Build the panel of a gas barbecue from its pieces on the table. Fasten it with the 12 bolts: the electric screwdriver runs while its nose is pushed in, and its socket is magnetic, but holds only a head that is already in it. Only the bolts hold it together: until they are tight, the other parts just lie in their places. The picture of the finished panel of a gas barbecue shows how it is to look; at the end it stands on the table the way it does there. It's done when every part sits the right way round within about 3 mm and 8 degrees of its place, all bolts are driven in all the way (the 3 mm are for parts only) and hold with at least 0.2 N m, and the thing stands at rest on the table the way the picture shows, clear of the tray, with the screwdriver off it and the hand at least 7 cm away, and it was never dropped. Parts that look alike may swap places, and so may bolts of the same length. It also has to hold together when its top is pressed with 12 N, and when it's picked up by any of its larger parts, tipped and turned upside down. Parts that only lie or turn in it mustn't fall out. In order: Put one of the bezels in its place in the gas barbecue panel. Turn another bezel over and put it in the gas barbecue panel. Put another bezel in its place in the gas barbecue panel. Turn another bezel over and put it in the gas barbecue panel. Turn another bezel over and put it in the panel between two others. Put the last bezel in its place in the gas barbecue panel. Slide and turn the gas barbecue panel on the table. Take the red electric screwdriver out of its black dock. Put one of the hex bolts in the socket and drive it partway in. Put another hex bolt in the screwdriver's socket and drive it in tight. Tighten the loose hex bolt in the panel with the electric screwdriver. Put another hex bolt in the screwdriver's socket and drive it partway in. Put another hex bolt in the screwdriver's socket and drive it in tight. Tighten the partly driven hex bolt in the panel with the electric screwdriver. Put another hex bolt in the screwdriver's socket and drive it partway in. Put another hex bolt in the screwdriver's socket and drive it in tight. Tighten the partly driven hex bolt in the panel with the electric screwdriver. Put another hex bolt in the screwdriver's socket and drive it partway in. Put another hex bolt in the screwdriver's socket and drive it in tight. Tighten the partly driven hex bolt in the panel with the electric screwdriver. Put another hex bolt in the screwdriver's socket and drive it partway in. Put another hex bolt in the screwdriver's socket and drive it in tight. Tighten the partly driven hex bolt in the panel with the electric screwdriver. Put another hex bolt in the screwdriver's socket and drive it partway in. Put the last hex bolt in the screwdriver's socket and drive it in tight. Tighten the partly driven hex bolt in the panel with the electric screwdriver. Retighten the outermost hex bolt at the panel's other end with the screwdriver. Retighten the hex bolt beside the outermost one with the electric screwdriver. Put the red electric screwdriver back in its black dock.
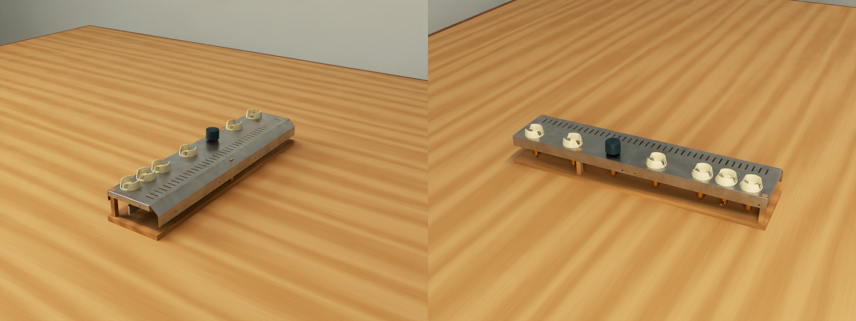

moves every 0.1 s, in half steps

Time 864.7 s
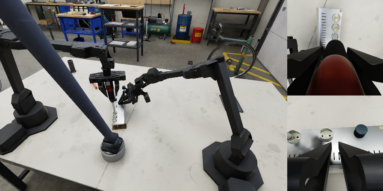C538 R469631404428569491489502599010 L465604383505600496401505490034

L500482497
hold
hold
hold
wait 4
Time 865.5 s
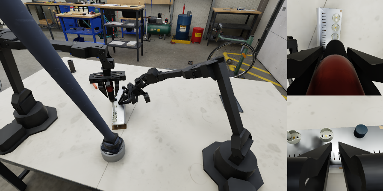C538 R469631404428569491489502599010 L465604383505600496401505490034

hold
hold
hold
hold
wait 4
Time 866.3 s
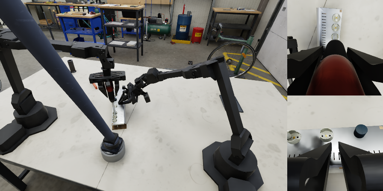C538 R469631404428569491489502599010 L465604383505600496401505490034

hold
hold
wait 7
R498496501 L502486499
R500506500502500499500 L503494500500500497500
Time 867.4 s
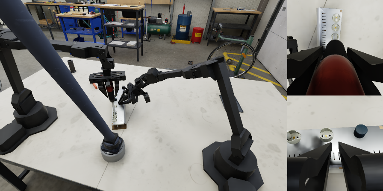C538 R469631404428569491489502599010 L465604383505600496401505490034

R502514496500500497500 L501504502500500500500
R505522494499498496500 L499514506501500504500
R507528493498498494500 L497520507500500507500
hold
L496512505
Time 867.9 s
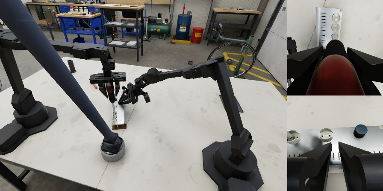C538 R469632404428569491489502599010 L465605383504600496401504491034

hold
hold
hold
L499496506500498500500
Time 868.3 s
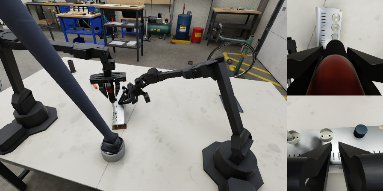C538 R469632404428569491489502599010 L465605383504600496401504491034

L502470503500500493500
L504456505500500490500
L504450505
L504446505
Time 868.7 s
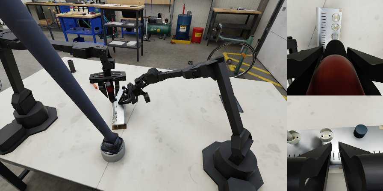C538 R469632404428569491490502599010 L465604383504600496400504491034

L502436503
L501434502
L502436499
L502442499
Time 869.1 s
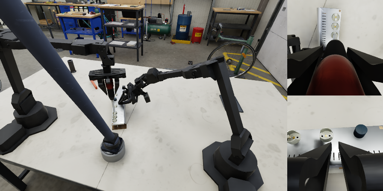C538 R469632404428569491490502599010 L465600383504600496400503491034

hold
L502456499
hold
hold
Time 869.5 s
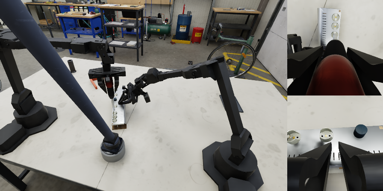C538 R469632404428569491490502599010 L465599383504600496400503491034

hold
hold
hold
hold
hold
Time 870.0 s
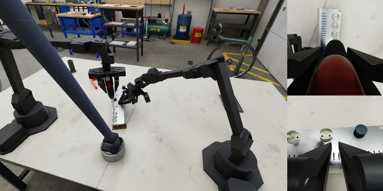C538 R469632404428569491490502599010 L465599383504600496400503491034

hold
hold
hold
hold
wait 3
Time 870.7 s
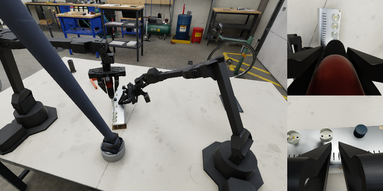C538 R469632404428569491490502599010 L465599383504600496400503491034

hold
hold
hold
hold
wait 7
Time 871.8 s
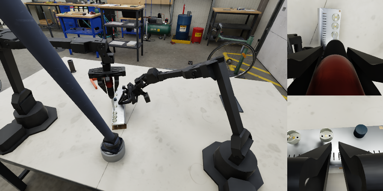C538 R469632404428569491490502599010 L465599383504600496400503491034

hold
hold
hold
hold
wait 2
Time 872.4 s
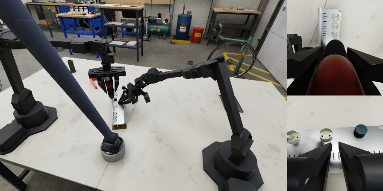C538 R469632404428569491490502599010 L465599383504600496400503491034

hold
hold
hold
hold
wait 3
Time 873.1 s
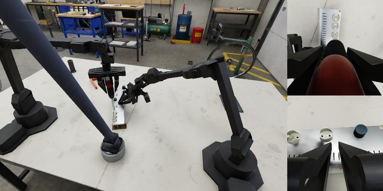C538 R469632404428569491490502599010 L465598383504600496400504491034

hold
hold
hold
hold
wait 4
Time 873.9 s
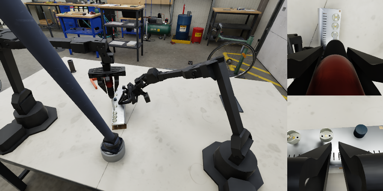C538 R469632404428569491490502599010 L465598383504600496400504491034

hold
hold
hold
hold
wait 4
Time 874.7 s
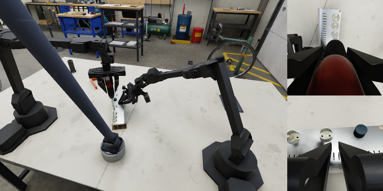C538 R469632404428569491490502599010 L465598383504600496400504491034

hold
hold
hold
hold
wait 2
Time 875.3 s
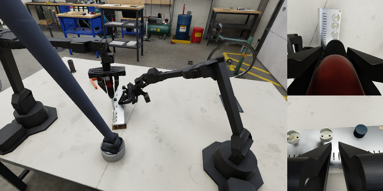C538 R469632404428569491490502599010 L465598383504600496400504491034

hold
hold
hold
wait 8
R500504497502498499500
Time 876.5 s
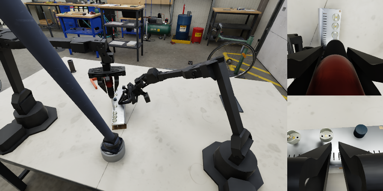C538 R469632404428569491490502599010 L465598383504600496400504491034

R492464503505500504500
R489444505507500507500
R489434505
R499426506
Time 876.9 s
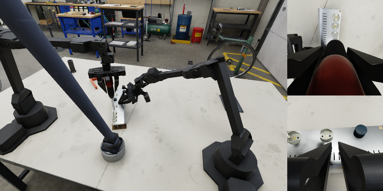C538 R469631404429570491490502599009 L465598383504600496400504491034

R513424508509500506505
R535424512512498503500
R560428516514498499497
R583430519519498496500
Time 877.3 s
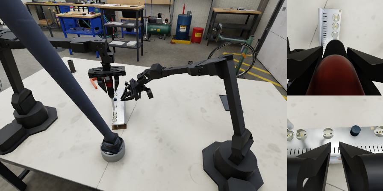C538 R473625404429570492489500599012 L465598383504600496400504491034

R601430524523498494500
R615434523526498491500
R627438522525498490500
R632444523525496487500
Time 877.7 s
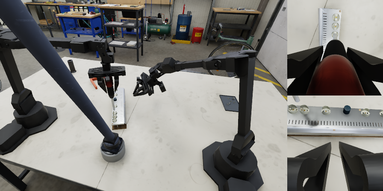C538 R490620408434575499487490599011 L465598383504600496400504491034

R634448522524496485500
R637456522524496485500
R637464522521496485500
R638472524520496483500
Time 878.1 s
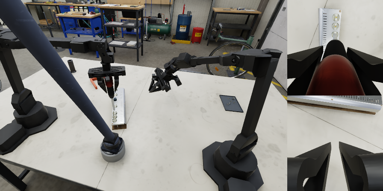C538 R514616411442582506483481597011 L465598383504600496400504491034

R638478524519496482500
R641482524519496482500
R640486523518496480500
R641488522516496481500
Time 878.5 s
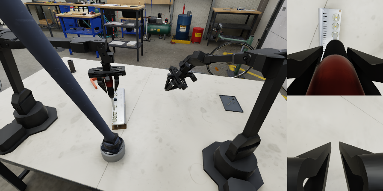C538 R536617415452587511478476594011 L465598383504600496400504491034

R640490520515496479500
R640490520512496479500
R640488520511496477500
R640490523509496479500
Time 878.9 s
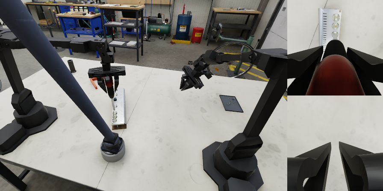C538 R558618418462592513472476593011 L465598383504600496400504491034

R637492527508494477500
R638492531506496478500
R638494531505496477500
R641500529502496479500
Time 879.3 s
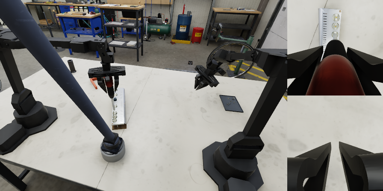C538 R580619421473595513466478592011 L465598383504600496400504491034

R643500528502496479500
R642504526499496478500
R639508526499496478500
R636516525496496478500
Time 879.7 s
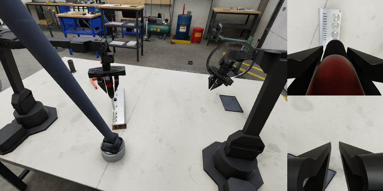C538 R602622424484598511462484591011 L465598383504600496400504491034

R635522526498496480500
R632528526496498481500
R628530524494498482500
R618534521494498482500
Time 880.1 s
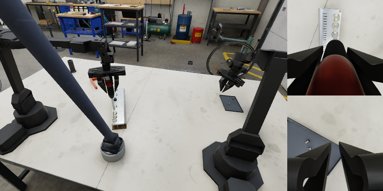C538 R622628426493600506459492591011 L465598383504600496400504491034

R604536521496498484500
R586536520498498487500
R566532519500498490500
R544524517
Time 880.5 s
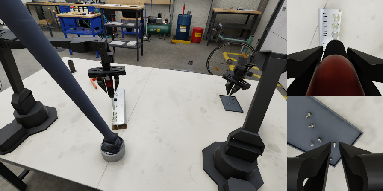C538 R635636427499600502458498591011 L465598383504600496400504491034

R528516515
R517506513
R511498512
hold
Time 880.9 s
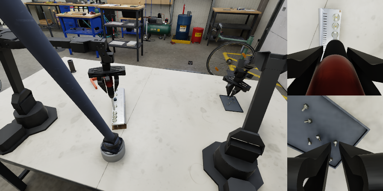C538 R636639428499600502458498591011 L465598383504600496400504491034

R509490509503500498500
hold
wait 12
R505490506503502498500
R502500503500508497500
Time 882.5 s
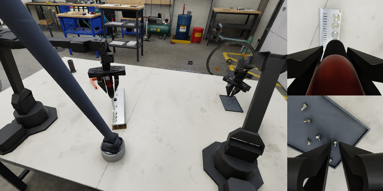C538 R636639428500600502458498591011 L465598383505600496401504491034

R500508503500514497500
R500512503499516498500
R498510504500514500500
R499506506
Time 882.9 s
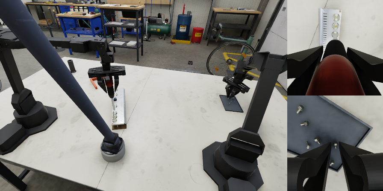C538 R636641428500600501465499594011 L465598383505600496401504491034

hold
hold
R502494506
hold
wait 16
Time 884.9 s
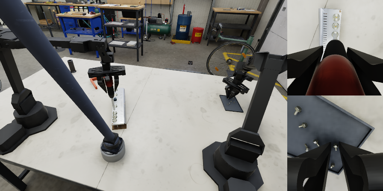C538 R636642428500600501467499594011 L465598383505600496401504491034

hold
R502492506503500498497
hold
R501492504503500498497
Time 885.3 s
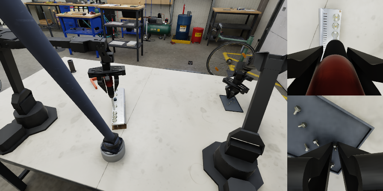C538 R637642428500600501467499594007 L465598383505600496401504491034

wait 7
R501488504
R503474510506500498500
R504460516509500496500
R503456518
R500454517
R493456515
R489460513508500497500
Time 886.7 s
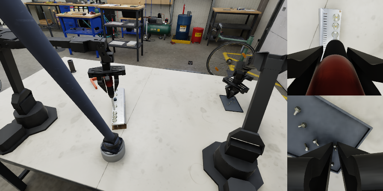C538 R636642428500600501467499594006 L465598383505600496401504491034

R488466511
R490472510
R491476509
R491480509
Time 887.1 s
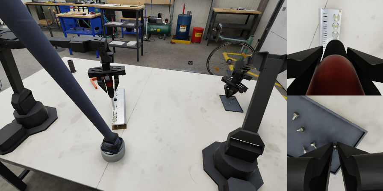C538 R635641429500600501467499594006 L465598383505600496401504491034

R494490505503500498500
R495498504502500499500
R497498502
hold
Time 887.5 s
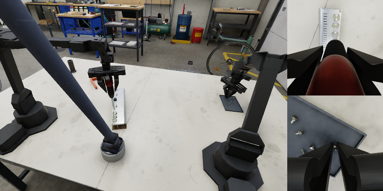C538 R634642429500600501467499594006 L465598383505600496401504491034

hold
hold
R500496503502500499505
hold
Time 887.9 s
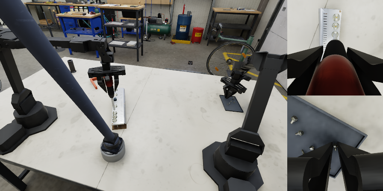C538 R634642429500600501467499594007 L465598383505600496401504491034

hold
hold
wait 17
R507492510
R516486516504498499500
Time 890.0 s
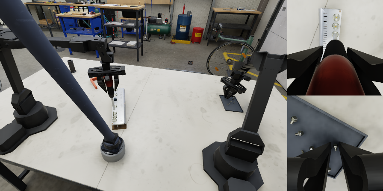C538 R633643429500600501467499594011 L465597383505600496401504491034

R521484519
hold
R515488514
R509490513506500498500
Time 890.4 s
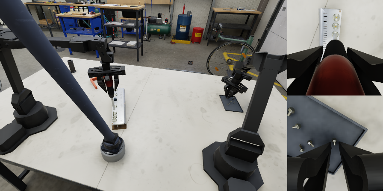C538 R635642430500600501466499594011 L465597383505600496401504491034

R507492513
R505494511
hold
R505496506
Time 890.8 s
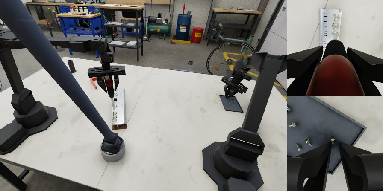C538 R636643431501600502466498594011 L465597383505600496401504491034

hold
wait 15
R504480502
R501466502504500499500
R503462500
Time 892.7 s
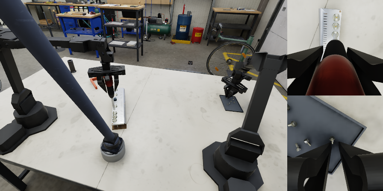C538 R636643431501600502466498594011 L465597383505600496401505491034

R501462502
R504474502504500499500
R504490502503500498500
R504496502502500499500
R504498502
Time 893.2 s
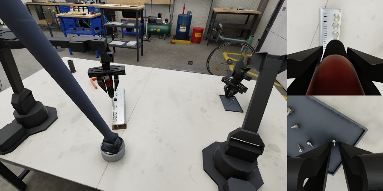C538 R636643430500600501466499594011 L465597383505600496401505491034

R504498502
R504498502
hold
hold
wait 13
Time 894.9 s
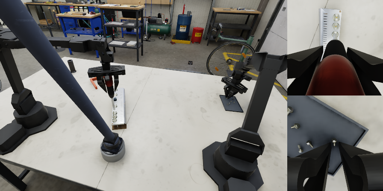C538 R636643430500600501466499594011 L465597383505600496401505491034

R502496503
R505488506503500498500
R504480509505500496489
R504478509
hold
R506478508506500498500
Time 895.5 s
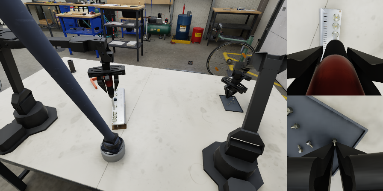C538 R635643430500600501466499594002 L465597383505600496401505491034

hold
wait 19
R505474511 L504472502
R508464514508500497500 L505468506
R507454517509500496500 L510462517500500493500
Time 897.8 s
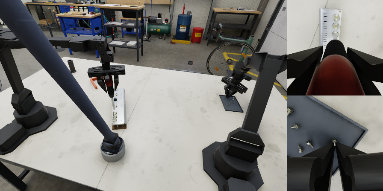C538 R636643430500600501466499594002 L465597383505600496401505491034

R506446518 L516450533501502492500
R501442514510500497500 L523442552501504492500
R487438509510500500500 L527436572501504492500
R470438507511498505500 L531432584501504492500
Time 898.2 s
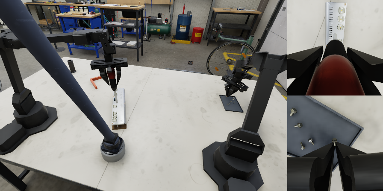C538 R635639430499600502466498594002 L468590391507600496400507494034

R448442500510498510500 L530434587502504489500
R425446495509496516500 L527442579502504489500
R401450492511496522500 L522452561501504492500
R383452491511496526500 L516462543501504492500
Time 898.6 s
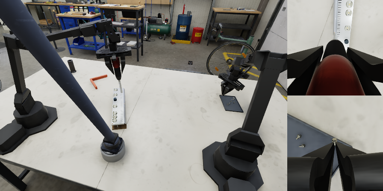C538 R624636429489599504466493594002 L472584403510599497401510496034

R366454488512498531500 L509470523
R359456486513498532500
R359454486512500533500
R361454484510500535500
